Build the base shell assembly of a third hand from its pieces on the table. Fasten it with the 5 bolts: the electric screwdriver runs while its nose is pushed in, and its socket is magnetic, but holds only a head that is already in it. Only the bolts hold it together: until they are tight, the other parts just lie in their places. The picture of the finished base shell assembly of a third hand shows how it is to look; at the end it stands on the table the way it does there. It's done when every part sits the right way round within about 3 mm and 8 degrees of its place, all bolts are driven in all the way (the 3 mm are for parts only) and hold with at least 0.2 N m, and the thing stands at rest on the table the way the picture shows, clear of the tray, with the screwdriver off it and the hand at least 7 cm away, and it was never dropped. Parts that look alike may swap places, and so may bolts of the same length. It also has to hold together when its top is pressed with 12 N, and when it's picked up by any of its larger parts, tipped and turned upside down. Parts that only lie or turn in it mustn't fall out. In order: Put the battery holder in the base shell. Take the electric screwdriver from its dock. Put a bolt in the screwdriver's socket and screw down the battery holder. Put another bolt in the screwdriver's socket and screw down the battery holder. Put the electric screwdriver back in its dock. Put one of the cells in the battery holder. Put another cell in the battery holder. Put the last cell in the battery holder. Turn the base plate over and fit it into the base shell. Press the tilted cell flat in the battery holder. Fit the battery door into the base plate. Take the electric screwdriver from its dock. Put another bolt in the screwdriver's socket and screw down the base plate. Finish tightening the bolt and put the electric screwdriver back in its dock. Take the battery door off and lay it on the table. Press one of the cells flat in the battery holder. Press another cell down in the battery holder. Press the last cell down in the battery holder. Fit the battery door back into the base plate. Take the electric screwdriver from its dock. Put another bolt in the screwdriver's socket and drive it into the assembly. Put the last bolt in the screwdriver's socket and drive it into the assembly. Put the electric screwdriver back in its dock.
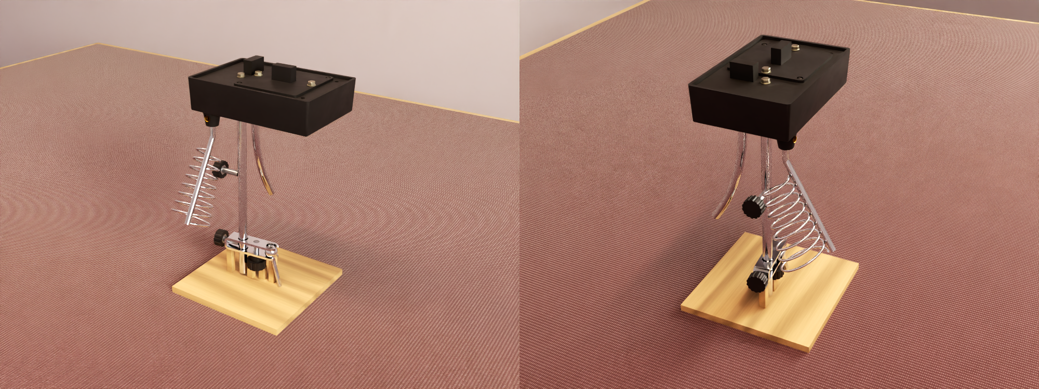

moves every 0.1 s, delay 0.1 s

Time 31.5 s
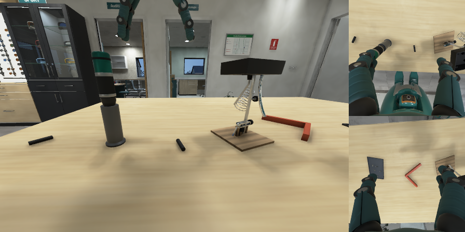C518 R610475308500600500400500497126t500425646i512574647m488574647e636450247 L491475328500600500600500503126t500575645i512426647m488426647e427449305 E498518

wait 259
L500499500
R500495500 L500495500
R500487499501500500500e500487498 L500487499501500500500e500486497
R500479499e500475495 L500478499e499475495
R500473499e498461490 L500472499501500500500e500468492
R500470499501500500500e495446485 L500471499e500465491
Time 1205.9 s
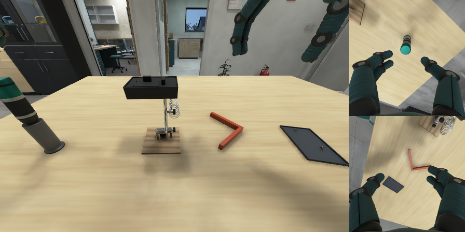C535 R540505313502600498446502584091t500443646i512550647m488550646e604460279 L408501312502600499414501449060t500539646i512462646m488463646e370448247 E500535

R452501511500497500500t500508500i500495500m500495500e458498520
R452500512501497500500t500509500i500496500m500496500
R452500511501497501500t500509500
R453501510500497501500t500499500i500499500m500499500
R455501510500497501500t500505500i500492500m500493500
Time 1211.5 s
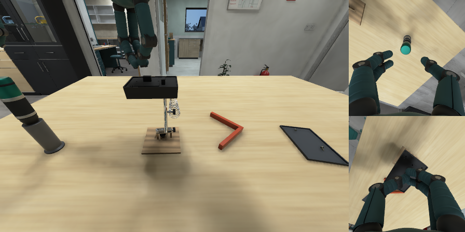C535 R483512317501600500436501577000t500498638i512505641m488505641e553461292 L408501312503600499414502449060t500539646i512462646m488463646e370448248 E500535

Rt500485507i500511505
R500501500t500487506
R500506501
R501510501501499500500t500498501
R501510501
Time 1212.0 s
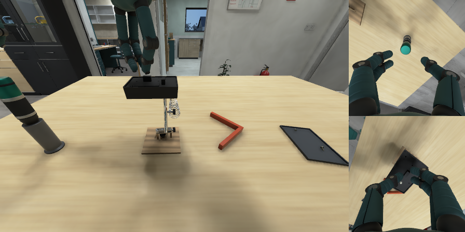C535 R483513317501600500436501577015t500484645i512515646m488515646e553462292 L408501312503600499414502449060t500539646i512462646m488463646e370448248 E500535

R501509501
R500509500
R500508500
R500504500
hold
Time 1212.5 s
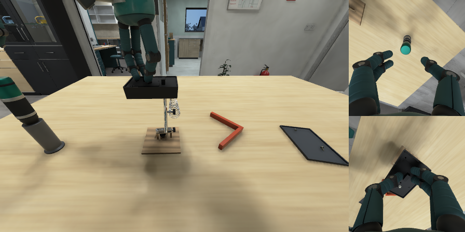C535 R484518318501600501435500576016t500483645i512516646m488516646e554465292 L408501312503600499414502449060t500539646i512462646m488463646e370448248 E500535

R500501500
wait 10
Rt500504500i500496500m500496500
hold
Rt500505500i500496500m500496500
Rt500504500i500502500m500496500
Rt500504500m500496500
Rt500504500m500496500
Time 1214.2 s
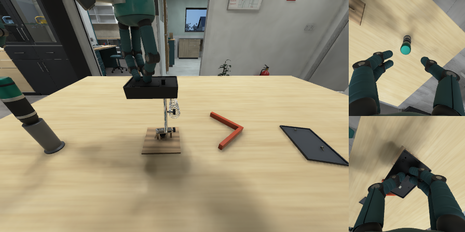C535 R484518318501600501435500576007t500489645i512513646m488511646e554465292 L408501312503600499414502449060t500539646i512462646m488463646e370448248 E500535

Rt500504500m500496500
Rt500504500m500496500
Rt500504500m500496500
R500497500t500502499i500498500m500499499
R501493500t500505498i500495499m500497499
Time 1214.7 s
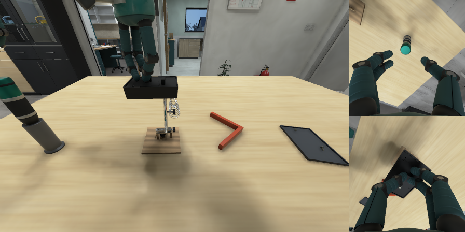C535 R484518318501600501435500576001t500493645i512515646m488507646e554465292 L408501312503600499414502449060t500539646i512462646m488463646e370448248 E500535

R501489501t500504498m500497498
R500487501
R500486500m500495498
R500487500i500499500
R500492500
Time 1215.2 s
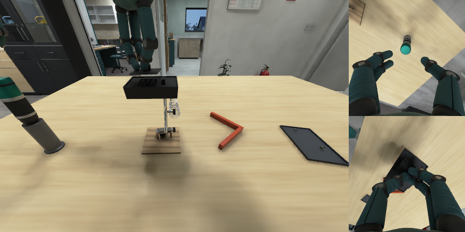C535 R484512318500600501435500576000t500496644i512511645m488506646e554462292 L408501312503600499414502449060t500539646i512462646m488463646e370448248 E500535

R500497500
hold
hold
hold
hold
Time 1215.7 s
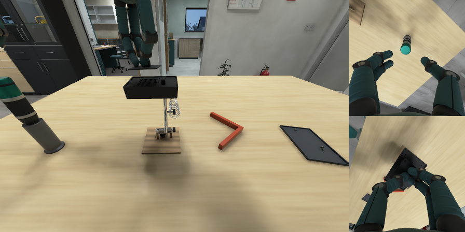C535 R484510318501600501435500576000t500496644i512510645m488506646e553461292 L408501312503600499414502449060t500539646i512462646m488463646e370448248 E500535

R501494500
R503484499
R514483497
R530491496
R541498495
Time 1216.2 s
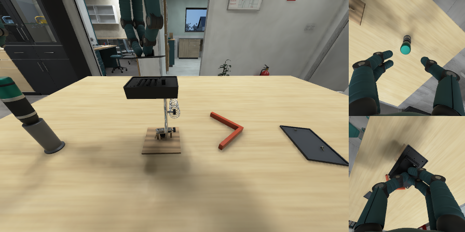C535 R488505317501600501435500576000t500496644i512510645m488506646e556458292 L408501312503600499414502449060t500539646i512462646m488463646e370448248 E500535

R543501494e544501496
R543501493499500500500m500495498
R543500493
R543500493i500499500
R543499493
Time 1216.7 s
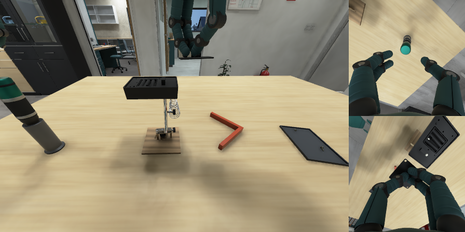C535 R512505314500600501435500576000t500496644i512510645m488506646e579459289 L408502312503600499414502449060t500539646i512462646m488463646e370448247 E500535

R544500493
R544501492
R544501492
R544502493e538497477
R544502493
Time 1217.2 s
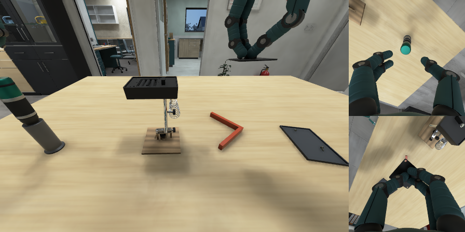C535 R534505310500600501435500576000t500496644i512509645m488506646e601460280 L408501312503600499414502449060t500539646i512462646m488463646e370448247 E500535

R543501493
R543499493
R543500492
R538500493
R530500496
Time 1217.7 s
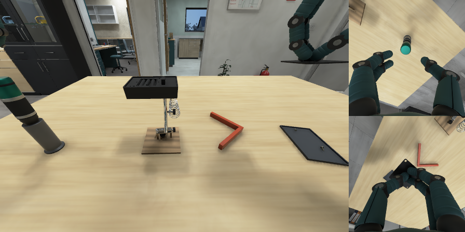C535 R560505305500600500435500576000t500496644i512509645m488506646e620458265 L408501312503600499414502449060t500539646i512462646m488463646e370448247 E500535

R518501498m500495498
R507501499t500502500
hold
hold
Rm500494498
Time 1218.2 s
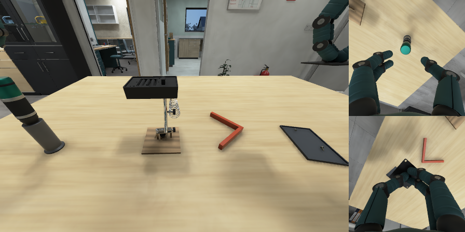C535 R567505304500600500435500576000t500496645i512509645m488506646e625457258 L408501312503600499414502449060t500539646i512462646m488463646e370448247 E500535

Ri500499500
Rt500503499
Rm500494497
hold
Rm500493497
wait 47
R500499499
R500497498501500501500
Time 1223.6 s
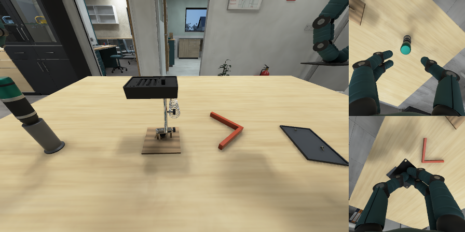C535 R567505304500600500435500576000t500496645i512508645m488505647e625457258 L408501312503600499414502449060t500539646i512462646m488463646e370448248 E500535

R500510496502500502500
R500531494503500502500
R499546493503500502500
R499550493503500502500e507515491
R499550493503500502500
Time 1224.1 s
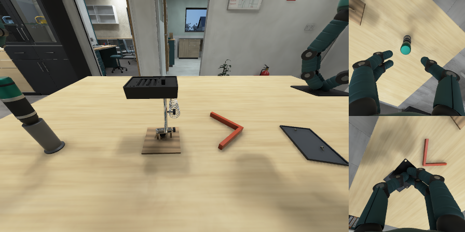C535 R566520301497600504435495576000t500496645i512508645m488505647e627461255 L408501312503600499414502449060t500539646i512462646m488463646e370448248 E500535

R499550493504500502500
R498550492504500503500
R498548491504500503500
R499547491503500502500
R499547493503500502500
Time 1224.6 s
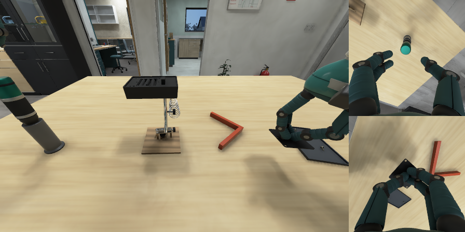C535 R565547297493599511435487575000t500496645i512508645m488505647e630472251 L408501312503600499414502449060t500539646i512462646m488463646e370448248 E500535

R499543495503500502500
R500534496
R500521498
hold
R500501500
